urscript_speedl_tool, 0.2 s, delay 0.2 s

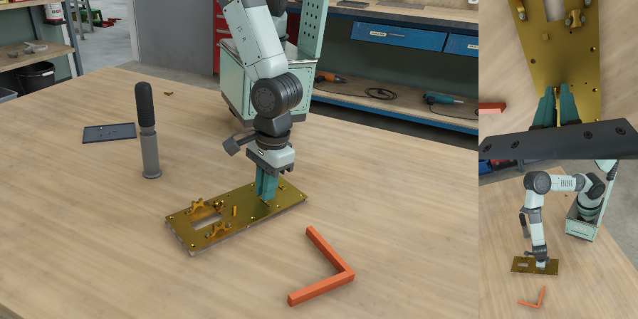R 75 461 609, -1 100 1, -58 -2 81, 11. Camera 506, 2 53 85, 100 -4 0

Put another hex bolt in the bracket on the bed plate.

speedl(in_tool([0.012, 0.020, -0.068, 0.00, 0.04, 0.04]), a=5)
rq_move(224)
